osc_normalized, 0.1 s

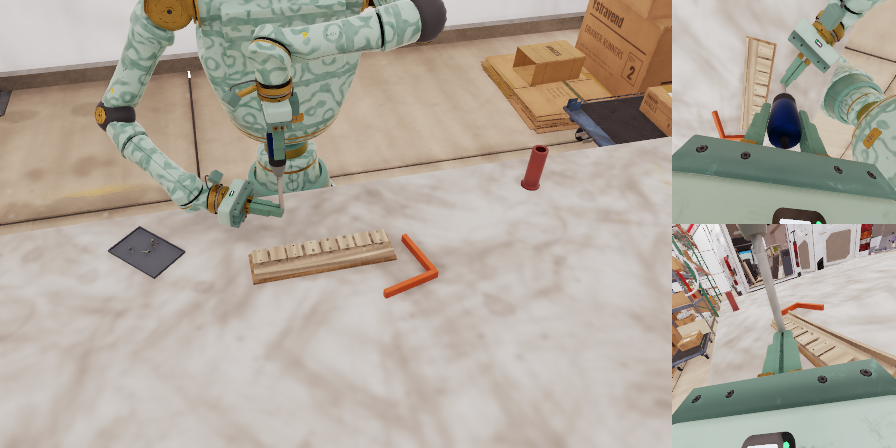R 402 -77 843, 42 90 -6, 91 -42 -1, 2. L 406 -67 1019, 0 -2 -100, -100 -1 0, 37. Base. Camera 1365 -165 1711, -71 16 -69, 22 98 0

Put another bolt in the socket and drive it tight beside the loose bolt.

[0.000, 0.000, 0.000, 0.000, 0.000, 0.000, 1.00, 0.003, -0.001, 0.016, 0.000, 0.000, 0.000, 0.51, 0.000, 0.000, 0.000]
